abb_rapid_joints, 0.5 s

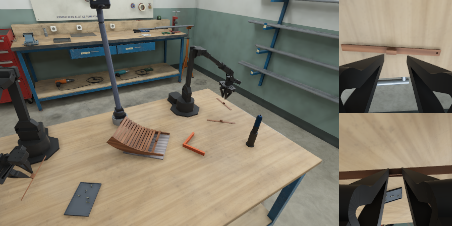R joints -20 -7 130 27 68 -87, 317 -474 86, 1 44 -90, -81 52 25, 17. L joints -79 3 120 0 57 3, 122 790 58, 0 1 -100, -99 14 0, 32. Camera 1048 -253 751, -72 43 -54, 49 87 4
T_ROB_R: MoveAbsJ [-20.1,-7.3,130.4,26.6,68.3,-87.1], vmax, fine, tool0;
T_ROB_R: g_MoveTo 16.8;
T_ROB_L: MoveAbsJ [-78.9,2.7,120.3,-0.1,56.7,3.1], vmax, fine, tool0;
T_ROB_L: g_MoveTo 31.5;

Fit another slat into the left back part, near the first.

T_ROB_R: MoveAbsJ [-1.4,-10.6,133.1,31.2,57.7,-107.7], vmax, fine, tool0;
T_ROB_R: g_MoveTo 6.8;
